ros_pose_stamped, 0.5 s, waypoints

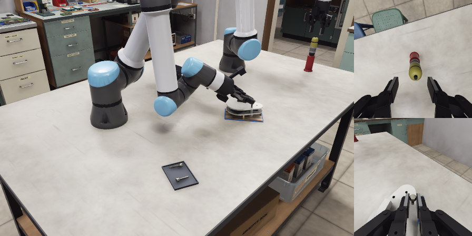R 448 -18 91, 51 68 -52, 81 -59 2, 13. L 379 708 229, 0 0 -100, 96 -26 0, 56. Camera 1019 -997 628, -61 62 -50, 71 70 0
right_pose: {position: {x: 0.4477, y: -0.0182, z: 0.0912}, orientation: {x: -0.777, y: -0.398, z: -0.439, w: 0.214}}
right_gripper: {position: 0.0133}
left_pose: {position: {x: 0.3791, y: 0.7085, z: 0.2288}, orientation: {x: -0.794, y: -0.607, z: 0.002, w: 0.002}}
left_gripper: {position: 0.0560}

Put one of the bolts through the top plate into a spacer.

right_pose: {position: {x: 0.4483, y: -0.0190, z: 0.0796}, orientation: {x: -0.777, y: -0.398, z: -0.439, w: 0.214}}
right_gripper: {position: 0.0065}
